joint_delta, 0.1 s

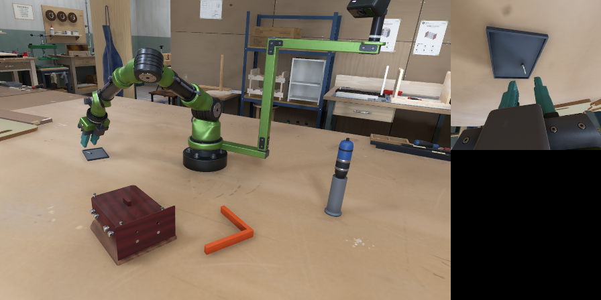R joints 2 58 -74 119 68 35 153, 169 -421 54, -10 -53 -84, 98 -17 -1, 29. Camera 928 512 450, -85 -39 -35, -44 90 5

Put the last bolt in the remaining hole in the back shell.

R503502500499504499504500
